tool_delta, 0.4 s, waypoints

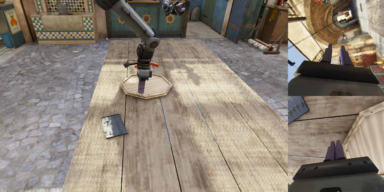R -12 521 870, -9 98 -18, -16 16 97, 6. L 263 185 1434, 5 -21 -98, 60 79 -14, 27. Base. Camera 595, 0 54 84, 100 -1 0

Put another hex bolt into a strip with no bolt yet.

R416544482496464535494 L499500500 B500500500
